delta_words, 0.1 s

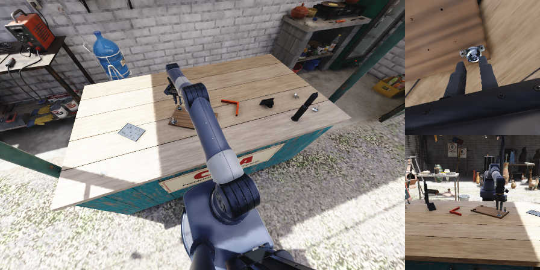R -163 634 705, -1 100 -2, -97 -1 23, 23. Base. Camera 1469, 0 82 57, 100 0 0

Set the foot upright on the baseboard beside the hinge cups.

R right 15 up 20 near 1 cw 1
